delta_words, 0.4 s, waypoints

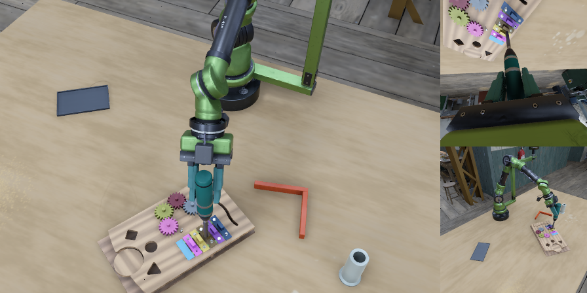R -29 786 515, -5 83 -55, 99 -3 -13, 36. Camera 993, 0 78 63, 100 0 0

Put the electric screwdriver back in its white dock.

R right 4 down 1 near 3 tipaway 0 close 36
